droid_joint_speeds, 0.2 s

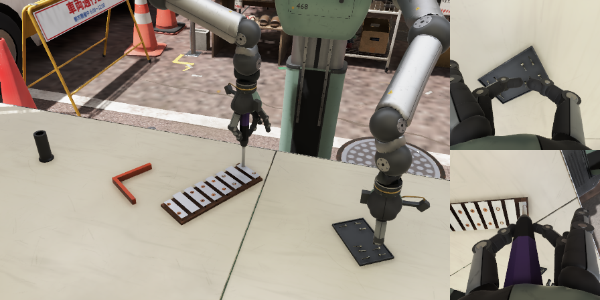R joints 90 37 -106 116 -76 -6 22, 438 -157 140, -1 0 -100, -83 55 1, 22, tips 0 -21 144, 23 87 142, 0 18 145, -23 78 145. L joints 85 12 -127 42 -60 21 -57, 676 244 51, 0 6 -100, 100 -7 0, 6, tips 0 12 129, 23 -103 129, 0 -11 131, -23 -102 129. Torso joints 774. Base. Camera 1503 81 808, -80 -23 -56, -28 96 1

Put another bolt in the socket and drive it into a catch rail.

[0.10, -0.08, -0.13, -0.63, 0.13, 0.73, -0.54, 0.95, 0.000, 0.000, 0.000, 0.000, 0.000, 0.000, 0.000, 0.000, 0.000, 0.000, 0.000, 0.000, -0.05, -0.03, -0.02, -0.08, 0.02, 0.02, -0.02, 0.96, 0.000, 0.000, 0.000, 0.000, 0.000, 0.000, 0.000, 0.000, 0.000, 0.000, 0.000, 0.000, 0.018, 0.000, 0.000, 0.00]
